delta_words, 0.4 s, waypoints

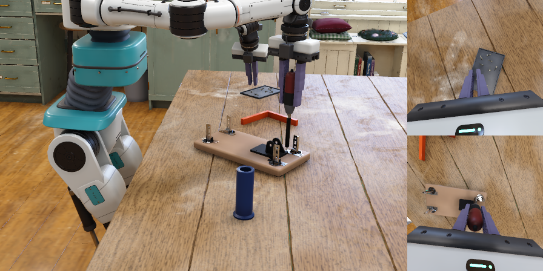R 237 447 1409, 1 100 1, 76 0 -65, 33. L 195 574 2044, 14 91 40, 94 0 -34, 9. Base. Camera 619, 0 36 93, 100 -1 0

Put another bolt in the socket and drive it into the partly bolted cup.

R right 3 tipaway 0 close 33 L right 0 open 1 B500500500
